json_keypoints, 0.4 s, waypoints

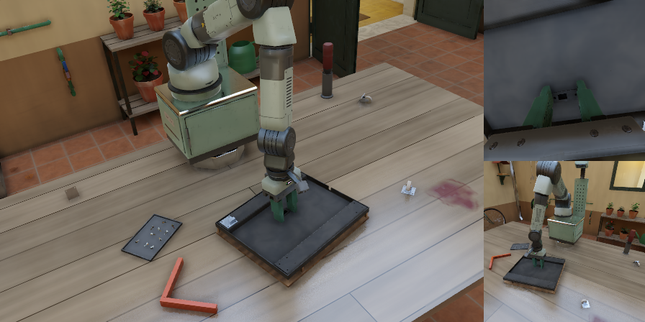R 414 9 38, 6 4 -100, 23 -97 -2, 40. Camera 1191 -469 869, -73 35 -58, 48 87 -9
{"arm": {"points": [406.7, 5.0, 157.8, 406.9, 38.2, 38.6, 420.6, -19.8, 37.4]}}

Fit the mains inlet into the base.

{"arm": {"points": [406.7, 5.1, 157.7, 405.2, 45.7, 38.8, 422.4, -26.9, 37.2]}}
